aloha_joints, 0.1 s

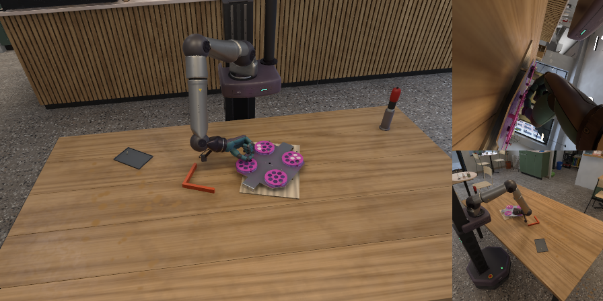R joints 39 67 15 88 -142 -78 -45, 480 -14 45, 49 75 -44, -84 55 0, 0, tips 17 38 106, 19 51 108, 6 43 72, -10 40 64, -21 40 58. Torso joints 668. Base. Camera 1455 -187 877, -78 5 -62, 10 99 -4
[0.685, 1.177, 0.259, 1.531, -2.470, -1.369, -0.790, 0.00, 0.017, 0.038, 0.106, 0.019, 0.051, 0.108, 0.006, 0.043, 0.072, -0.010, 0.040, 0.064, -0.021, 0.040, 0.058, 0.668, 0.000, 0.000, 0.000]

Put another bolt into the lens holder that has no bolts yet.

[0.685, 1.177, 0.260, 1.531, -2.471, -1.369, -0.789, 0.05, 0.017, 0.031, 0.106, 0.017, 0.061, 0.108, 0.006, 0.043, 0.074, -0.010, 0.040, 0.066, -0.021, 0.040, 0.060, 0.668, 0.000, 0.000, 0.000]
